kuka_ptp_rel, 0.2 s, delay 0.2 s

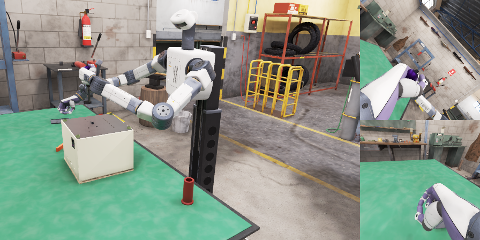R joints 40 53 -49 76 64 -27 46, 688 -360 71, 29 51 -81, 93 -36 11, 0, tips 18 40 106, 19 52 108, 7 43 68, -10 41 61, -21 40 55. L joints 56 23 -48 86 131 -39 21, 559 -75 399, -50 -86 9, -86 49 -11, 0, tips 36 -63 103, 20 -37 69, 5 -36 69, -9 -32 65, -22 -30 62. Torso joints 679. Base. Camera 834 1456 655, -44 -84 -32, -89 45 5

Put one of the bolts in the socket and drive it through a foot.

R: PTP_REL {A1 2.91, A2 -3.09, A3 -0.69, A4 -5.52, A5 -6.58, A6 -5.84, A7 2.75}
